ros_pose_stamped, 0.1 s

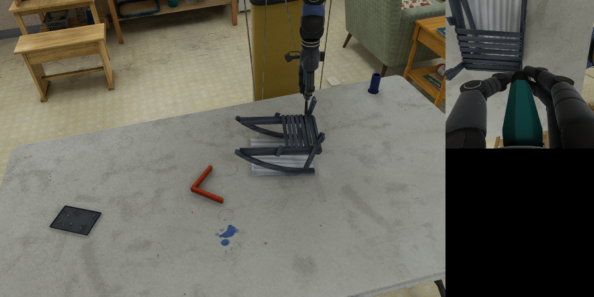R 760 -211 239, 0 1 -100, -96 27 0, 18, tips 0 -24 176, 15 16 177, -15 18 177. Base. Camera 1867 -726 1038, -74 12 -66, 22 97 -7
pose: {position: {x: 0.7601, y: -0.2109, z: 0.2388}, orientation: {x: -0.606, y: 0.796, z: 0.004, w: 0.003}}
gripper: {position: 0.0176}
thumb: {thumb_x: 0.0000, thumb_y: -0.0235, thumb_z: 0.1762}
index: {index_x: 0.0152, index_y: 0.0157, index_z: 0.1772}
middle: {middle_x: -0.0152, middle_y: 0.0175, middle_z: 0.1773}
base: {forward: 0.0000, left: 0.0000, turn_left: 0.000}

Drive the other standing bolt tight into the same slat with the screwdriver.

pose: {position: {x: 0.7600, y: -0.2111, z: 0.2382}, orientation: {x: -0.606, y: 0.796, z: 0.003, w: 0.002}}
gripper: {position: 0.0028}
thumb: {thumb_x: 0.0000, thumb_y: -0.0018, thumb_z: 0.1673}
index: {index_x: 0.0152, index_y: 0.0002, index_z: 0.1704}
middle: {middle_x: -0.0152, middle_y: -0.0009, middle_z: 0.1695}
